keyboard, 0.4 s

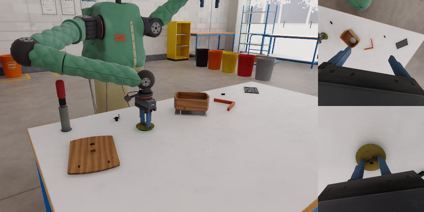R -61 450 1001, -1 100 0, -61 -1 80, 39. L 292 -90 1458, 0 100 0, 83 0 56, 110. Camera 477, 0 34 94, 100 -1 0

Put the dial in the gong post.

R> x21
